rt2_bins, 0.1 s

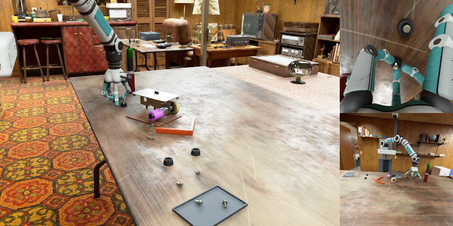R 535 466 14, -1 0 -100, -86 51 1, 24, tips 0 -20 132, 113 -37 129, 12 17 132, -12 16 132, -113 -36 129. Base. Camera 230 -858 437, 38 86 -35, 92 -40 0

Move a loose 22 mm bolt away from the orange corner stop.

0 129 128 132 128 128 128 216 128 128 128 128 128 128 128 128 128 128 128 128 128 128 128 128 128 128
